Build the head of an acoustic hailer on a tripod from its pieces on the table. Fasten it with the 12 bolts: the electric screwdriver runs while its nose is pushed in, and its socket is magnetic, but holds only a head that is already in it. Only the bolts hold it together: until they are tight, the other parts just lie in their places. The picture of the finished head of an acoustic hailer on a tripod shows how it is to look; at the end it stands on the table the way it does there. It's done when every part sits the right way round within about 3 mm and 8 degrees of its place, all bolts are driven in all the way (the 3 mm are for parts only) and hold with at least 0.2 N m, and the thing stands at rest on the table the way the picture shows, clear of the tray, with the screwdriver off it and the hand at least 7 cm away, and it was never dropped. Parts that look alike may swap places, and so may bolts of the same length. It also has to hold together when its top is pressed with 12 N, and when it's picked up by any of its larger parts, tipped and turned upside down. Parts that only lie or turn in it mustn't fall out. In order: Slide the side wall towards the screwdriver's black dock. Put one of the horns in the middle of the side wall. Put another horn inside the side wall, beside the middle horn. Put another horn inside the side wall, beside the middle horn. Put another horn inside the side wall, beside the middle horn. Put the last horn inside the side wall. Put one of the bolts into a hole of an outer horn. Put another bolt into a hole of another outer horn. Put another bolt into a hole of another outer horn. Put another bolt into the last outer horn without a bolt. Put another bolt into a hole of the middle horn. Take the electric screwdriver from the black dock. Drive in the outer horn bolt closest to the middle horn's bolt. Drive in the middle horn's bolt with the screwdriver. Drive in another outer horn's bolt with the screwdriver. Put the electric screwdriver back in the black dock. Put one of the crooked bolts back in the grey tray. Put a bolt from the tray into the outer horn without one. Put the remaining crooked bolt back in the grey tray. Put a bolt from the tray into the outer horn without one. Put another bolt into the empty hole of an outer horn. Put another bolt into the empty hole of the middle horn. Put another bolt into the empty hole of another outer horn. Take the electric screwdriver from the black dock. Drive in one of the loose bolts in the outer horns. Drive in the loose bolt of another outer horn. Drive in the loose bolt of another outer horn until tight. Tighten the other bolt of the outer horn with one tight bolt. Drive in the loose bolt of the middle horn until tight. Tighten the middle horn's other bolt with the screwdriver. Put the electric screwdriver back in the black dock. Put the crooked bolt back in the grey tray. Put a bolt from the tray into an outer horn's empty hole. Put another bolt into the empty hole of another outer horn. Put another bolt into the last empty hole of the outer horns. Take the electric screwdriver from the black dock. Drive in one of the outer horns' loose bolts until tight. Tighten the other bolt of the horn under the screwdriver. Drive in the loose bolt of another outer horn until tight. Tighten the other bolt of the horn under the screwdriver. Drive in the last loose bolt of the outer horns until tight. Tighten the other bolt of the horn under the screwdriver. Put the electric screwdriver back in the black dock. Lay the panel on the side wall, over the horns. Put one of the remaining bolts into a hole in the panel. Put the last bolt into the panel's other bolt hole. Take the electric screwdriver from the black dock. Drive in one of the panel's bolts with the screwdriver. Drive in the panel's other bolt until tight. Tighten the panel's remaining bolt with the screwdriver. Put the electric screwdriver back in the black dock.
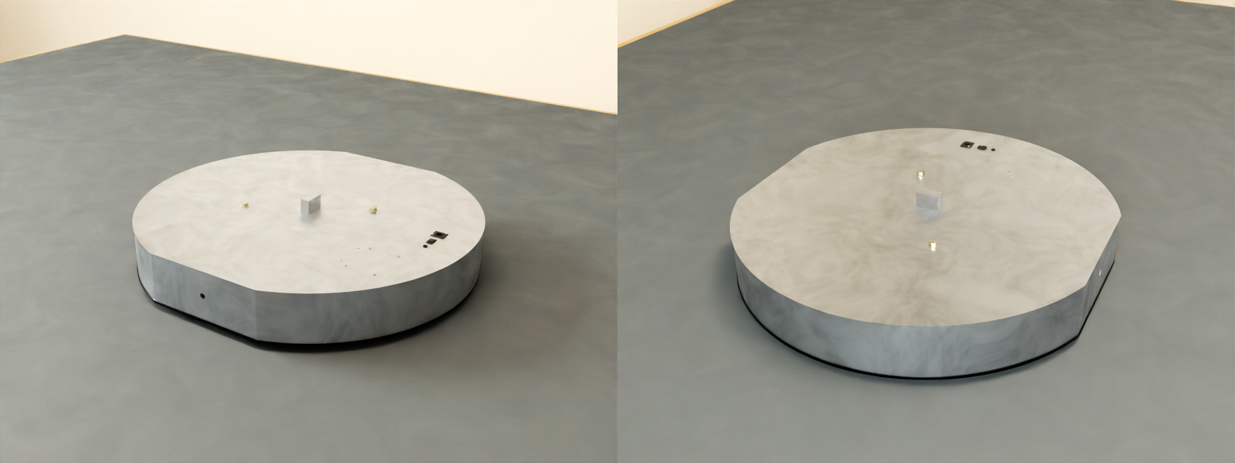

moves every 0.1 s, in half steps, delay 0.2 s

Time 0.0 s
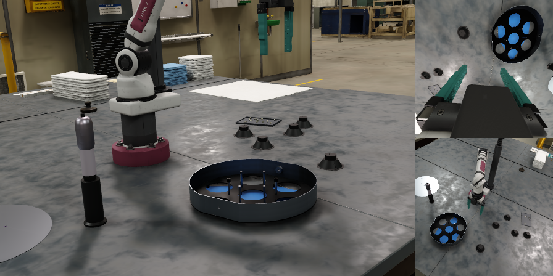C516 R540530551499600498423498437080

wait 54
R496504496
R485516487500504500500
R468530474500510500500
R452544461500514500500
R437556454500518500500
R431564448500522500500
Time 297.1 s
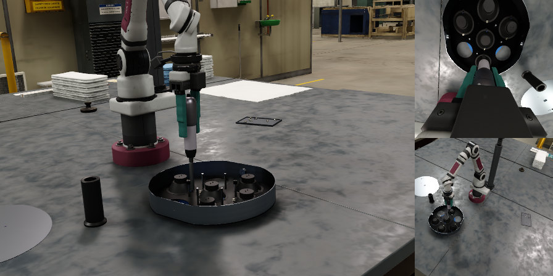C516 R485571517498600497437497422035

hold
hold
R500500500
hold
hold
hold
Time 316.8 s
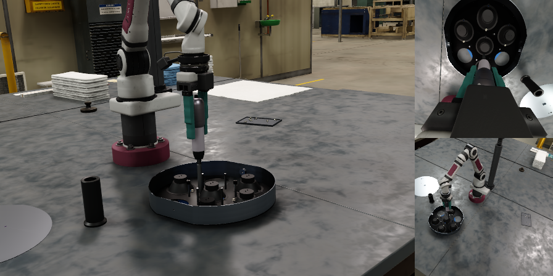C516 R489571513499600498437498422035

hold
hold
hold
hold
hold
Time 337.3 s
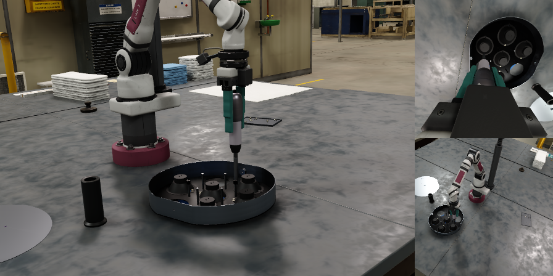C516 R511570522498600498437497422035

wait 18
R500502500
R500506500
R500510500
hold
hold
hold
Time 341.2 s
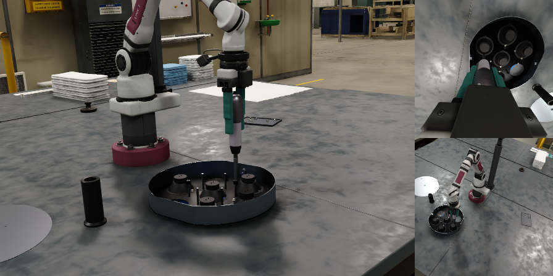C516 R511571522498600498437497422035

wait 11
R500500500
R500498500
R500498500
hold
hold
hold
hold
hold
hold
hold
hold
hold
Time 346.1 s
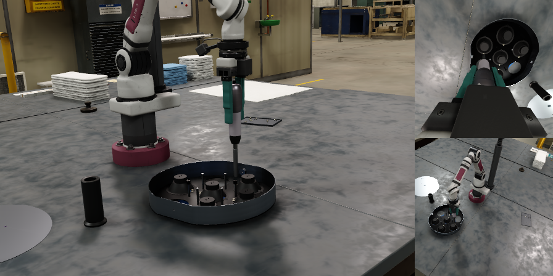C516 R511562521498600498437497422035

R495482410
R495500412498500498500
R496516426
R495526444
R498528464
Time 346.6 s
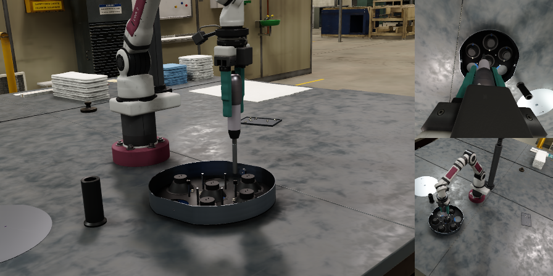C516 R509558502499600499437498422035

R501526484
R502516496
R500506500
hold
hold
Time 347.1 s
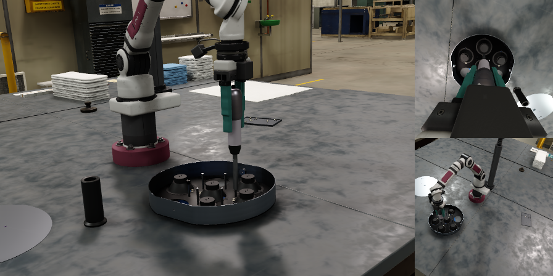C516 R509564497499600498437497422035

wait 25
R500500500
R498510502
R492530506
R491536511
R494522508
hold
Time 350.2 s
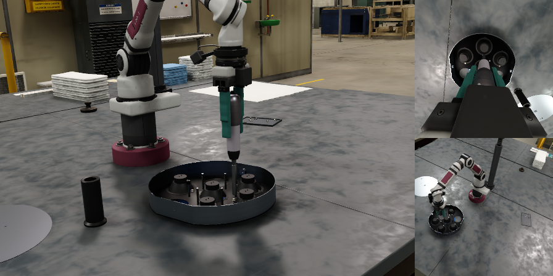C516 R508569498499600498437497422035

hold
hold
hold
hold
hold
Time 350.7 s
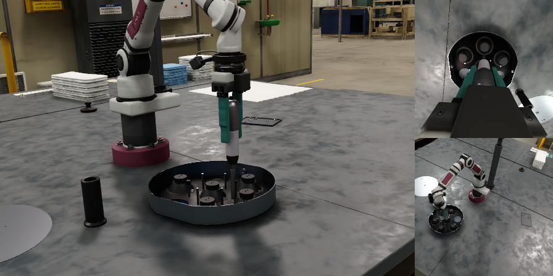C516 R508570499499600498437497422035

hold
R500500500
R500502500
hold
hold
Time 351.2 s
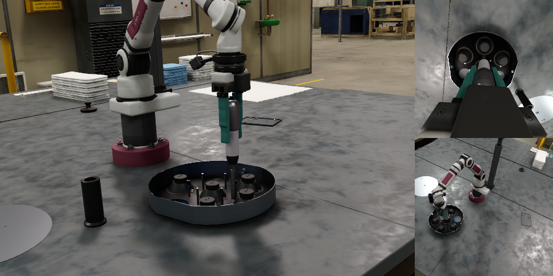C516 R508570499499600498437498422035

hold
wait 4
R500498500
R502484498
R504470494
R506466492
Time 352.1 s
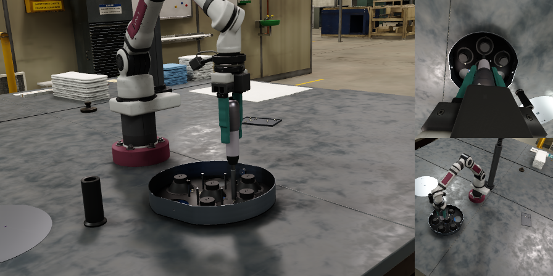C516 R508569499499600498437498422035

R505474490
R506486494
hold
R500498500
hold
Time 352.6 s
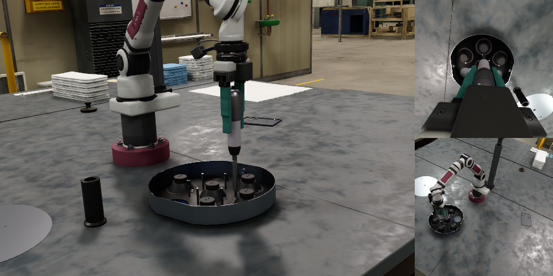C516 R509564497499600498437497422035

hold
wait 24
R500502500
R496514504
R490530509
R491530511
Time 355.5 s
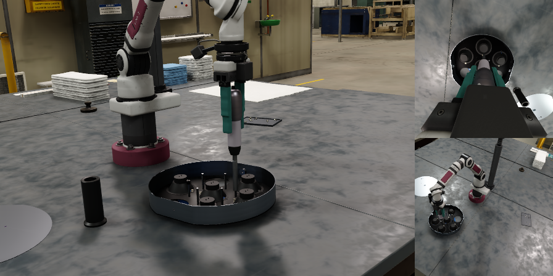C516 R509565497499600498437497422035

R494514506
R498502502
hold
hold
hold
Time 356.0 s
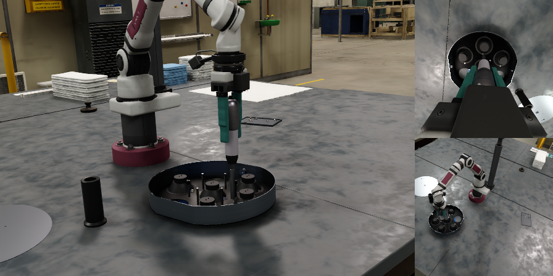C516 R508569498499600498437497422035

hold
hold
R500500500
R500502500
R500504500
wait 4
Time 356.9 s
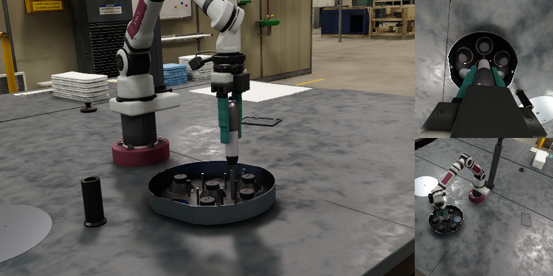C516 R508570498499600498437498422035

hold
R498502500
R494502498
hold
hold
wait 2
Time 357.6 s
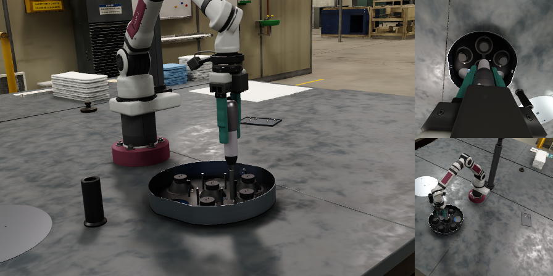C516 R507570498500600498437498422035

hold
hold
R496502498
hold
R496502498
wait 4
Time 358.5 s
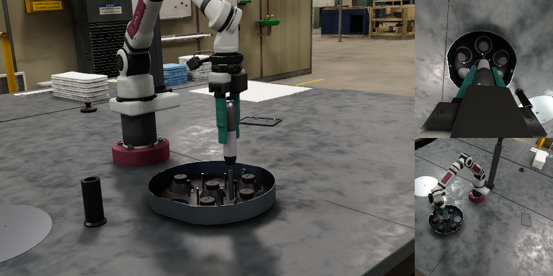C516 R507570498499600498437498422035

hold
R500500500
R502498502
hold
hold
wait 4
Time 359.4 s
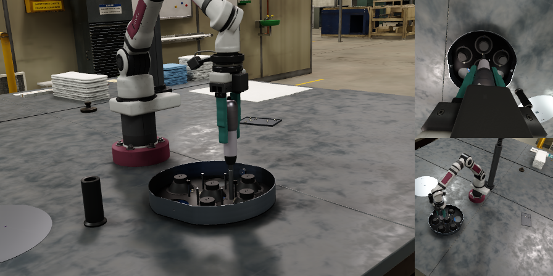C516 R507570498499600498437497422035

hold
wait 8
R502498500
R506498502
R508498504
hold
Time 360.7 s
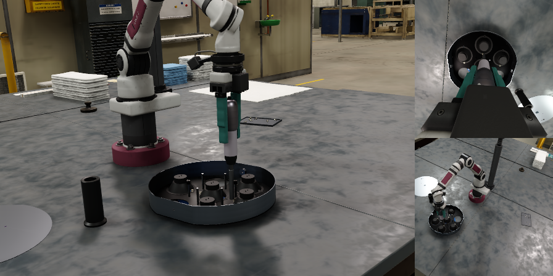C516 R507570498499600498437497422035

hold
hold
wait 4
R500500500
R500502500
hold
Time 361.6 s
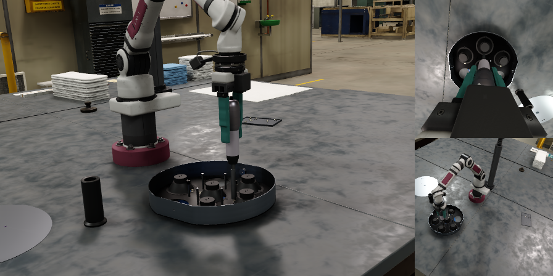C516 R508570499499600498437497422035

hold
hold
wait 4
R500498500
R500486498
R502470496
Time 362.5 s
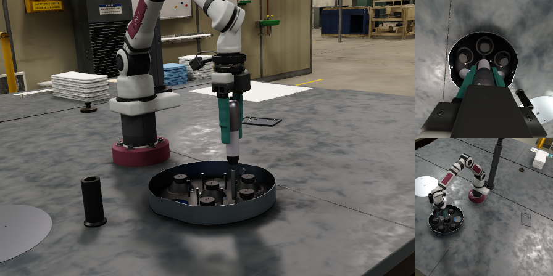C516 R508570499499600498437498422035

R504466494
R508472492
R506484494
hold
hold
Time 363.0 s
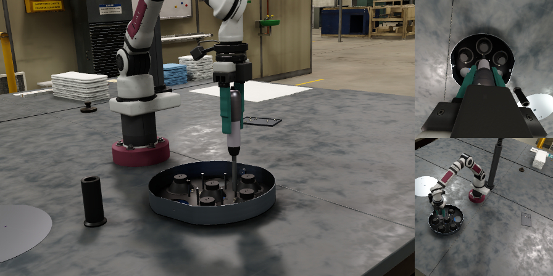C516 R509564497499600498437497422035

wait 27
R498508502
R494526506
R493534510
R494522508
hold
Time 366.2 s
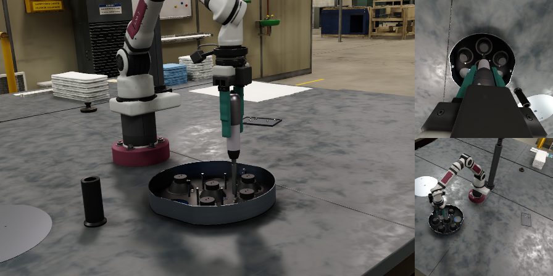C516 R508569499499600498437497422035

hold
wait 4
R500500500
R500502500
R500504500
hold
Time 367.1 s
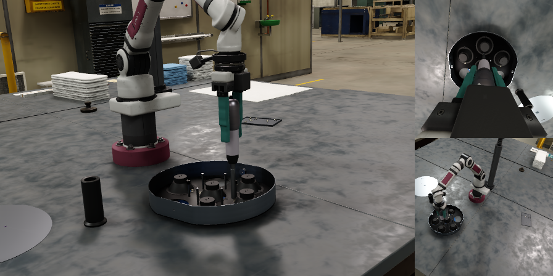C516 R508570499499600498437497422035

hold
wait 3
R498502498
R494502496
R494502494
hold
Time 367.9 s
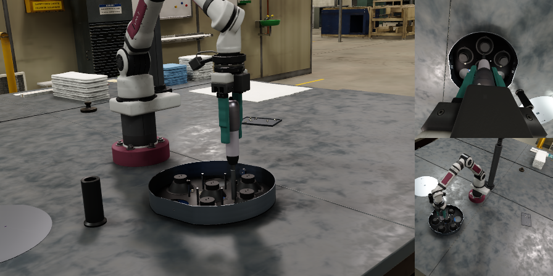C516 R508570498500600498437499422035

R498502498
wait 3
R498502498
R496502496
hold
hold
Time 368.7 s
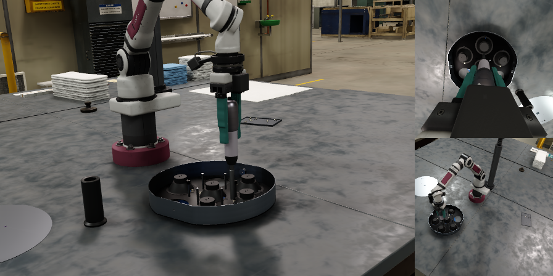C516 R507570498499600498437498422035

hold
R498502500
hold
hold
R500500500
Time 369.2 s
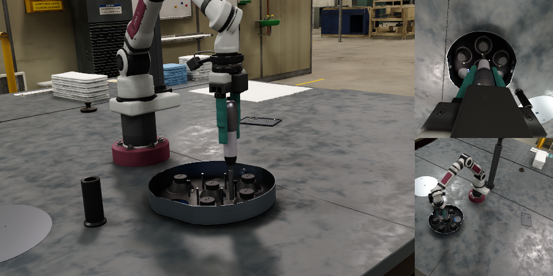C516 R507570498499600498437498422035

R502496502
hold
hold
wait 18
R504498502
R506498504
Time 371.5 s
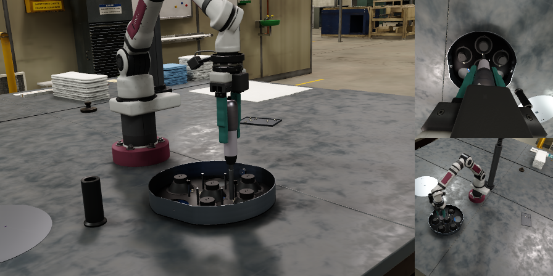C516 R507570498499600498437497422035

R506498504
hold
hold
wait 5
R500498498502500500500
R500498496504500500500
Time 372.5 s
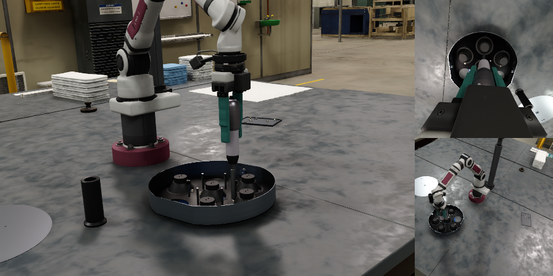C516 R508569499499600498437497422035

hold
hold
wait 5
R500500500
R500502500
hold
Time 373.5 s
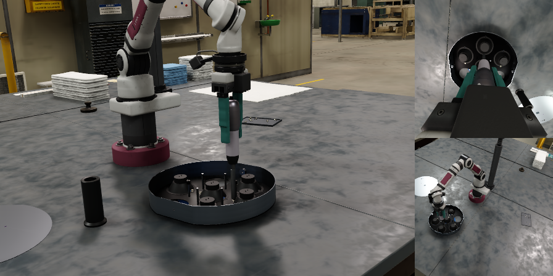C516 R508570498499600499437499422035

hold
R500500500
hold
hold
hold
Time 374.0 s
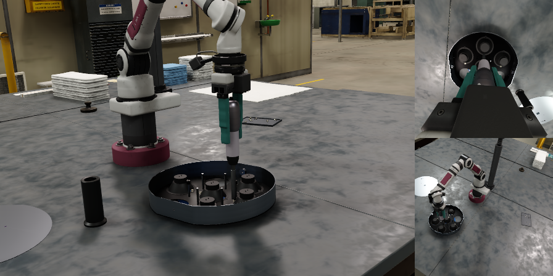C516 R508570498499600500437499422035

hold
hold
R500496500
R502484500
R504470498498500500500
R506466494
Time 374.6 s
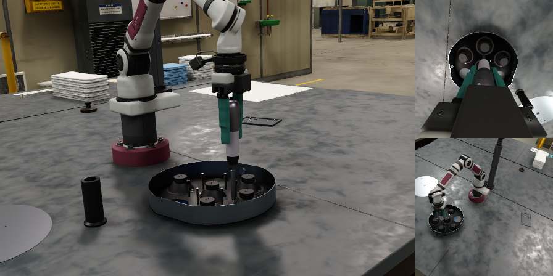C516 R508569498499600500437499422035

R508472494498500500500
R506484496
hold
hold
hold
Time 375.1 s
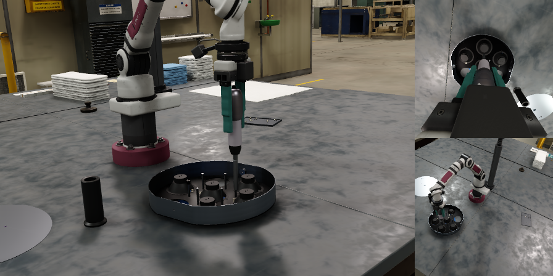C516 R509564497499600498437498422035

hold
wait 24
R500502500
R494516502
R488532507
R488530507
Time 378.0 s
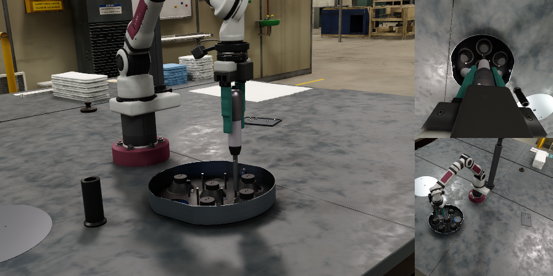C516 R509565497499600498437498422035

R494514504
hold
hold
R500498500
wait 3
R500500500
R500504500
hold
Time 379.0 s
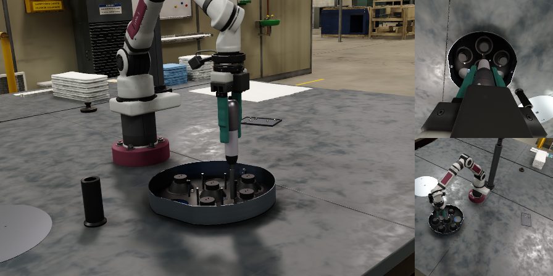C516 R507570498499600498437498422035

hold
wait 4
R498502500
R496502498
hold
hold
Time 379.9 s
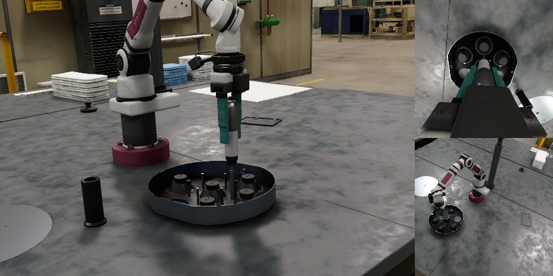C516 R507570498499600498437498422035

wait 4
R498502498
R496502498
hold
hold
hold
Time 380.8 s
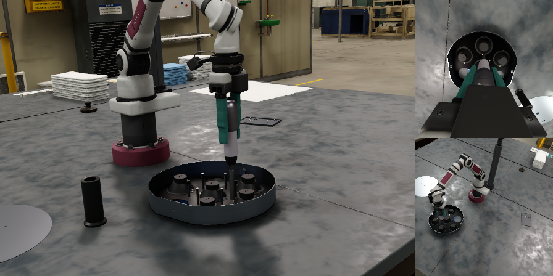C516 R507570498500600499437499422035

hold
hold
R500500500
R500498500
R502496500
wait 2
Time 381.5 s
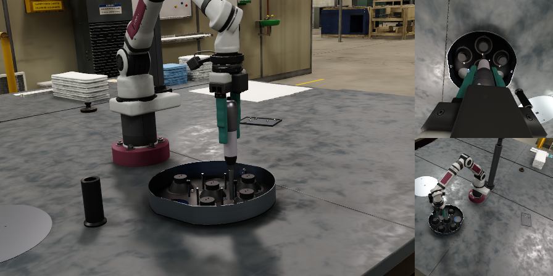C516 R507570498499600498437498422035

R500498500
hold
hold
hold
hold
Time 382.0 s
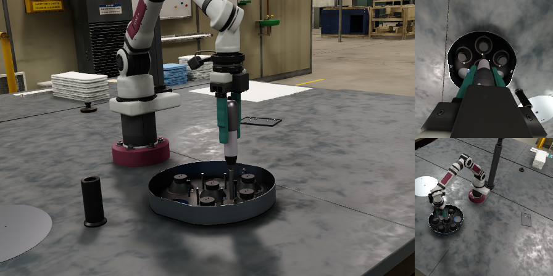C516 R507570498499600498437498422035

hold
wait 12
R502498502
R506498504
R506498506
hold
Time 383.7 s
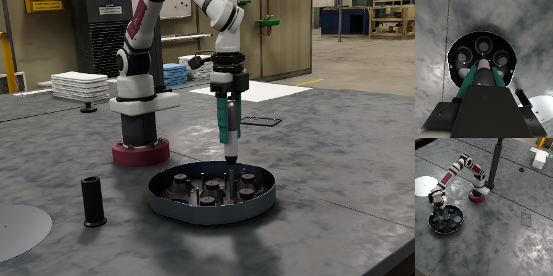C516 R507569498499600498437498422035

hold
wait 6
R498498502498500498500
hold
hold
hold
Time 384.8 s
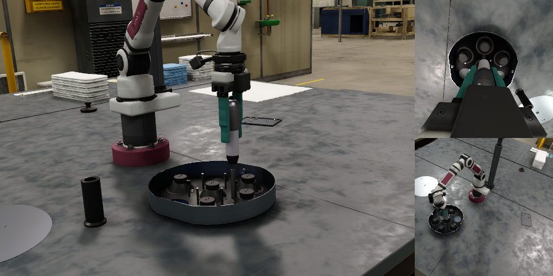C516 R508569499500600497437498422035

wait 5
R500500500
R500502500
R500502500
hold
hold
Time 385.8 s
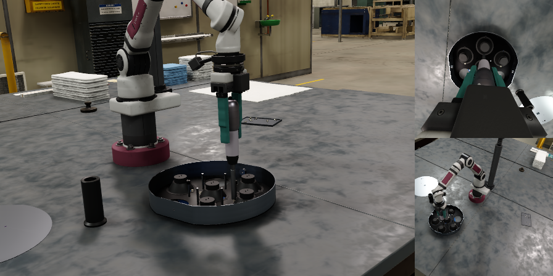C516 R508570499500600497437498422035

hold
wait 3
R500498500
R502484498
R504472496
R508468492
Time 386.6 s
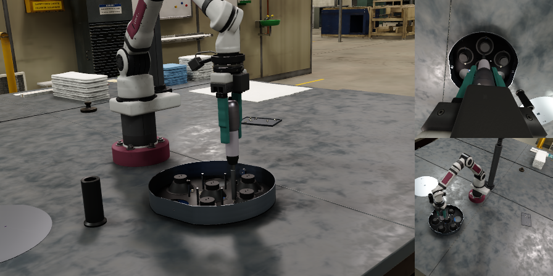C516 R508570499500600497437498422035

R509474489
R508484492
R504492496500500500500
hold
hold
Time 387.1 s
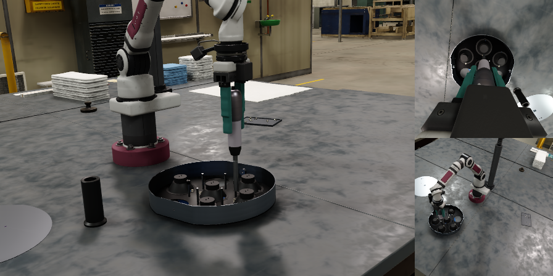C516 R509564497499600497437498422035

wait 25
R500500500
R496508502
R490524509
R489532511
R492522508
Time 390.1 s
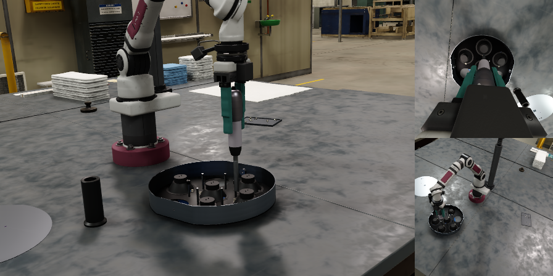C516 R509565497499600497437498422035

R496506504
hold
hold
hold
hold
